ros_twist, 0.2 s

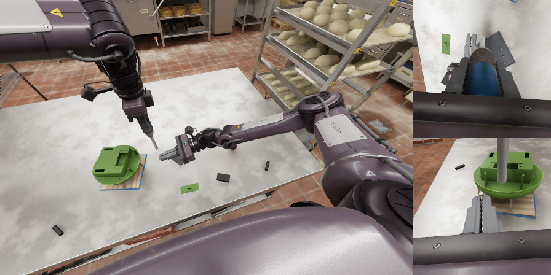R 469 48 139, 0 98 -22, 100 0 0, 2. L 496 57 310, 0 0 -100, 100 0 0, 34. Base. Head -18 53. Camera 127 -24 676, 57 -19 -80, -31 -95 0

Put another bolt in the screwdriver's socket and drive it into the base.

right_twist: {linear: {x: 0.000, y: 0.000, z: 0.000}, angular: {x: 0.00, y: 0.00, z: 0.00}}
right_gripper: {position: 0.000}
left_twist: {linear: {x: -0.012, y: 0.001, z: -0.002}, angular: {x: 0.00, y: 0.00, z: 0.00}}
left_gripper: {position: 0.000}
cmd_vel: {linear: {x: 0.000, y: 0.000}, angular: {z: 0.00}}
head: {pan: 0.00, tilt: 0.00}
